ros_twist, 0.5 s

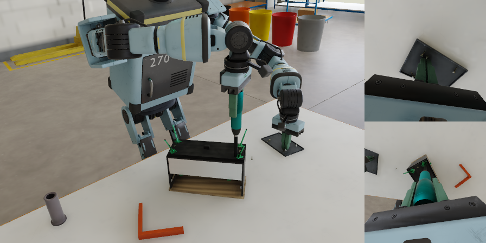R 584 -108 312, -1 -1 -100, 41 -91 1, 36. L 534 226 15, 0 0 -100, -99 -11 0, 2. Base. Camera 1143 -685 716, -72 50 -48, 60 80 -7

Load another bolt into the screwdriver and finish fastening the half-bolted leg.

right_twist: {linear: {x: 0.000, y: 0.000, z: 0.000}, angular: {x: 0.00, y: 0.00, z: 0.00}}
right_gripper: {position: 0.000}
left_twist: {linear: {x: -0.014, y: -0.059, z: 0.072}, angular: {x: -0.15, y: -0.06, z: 0.04}}
left_gripper: {position: 0.000}
cmd_vel: {linear: {x: 0.000, y: 0.000}, angular: {z: 0.000}}
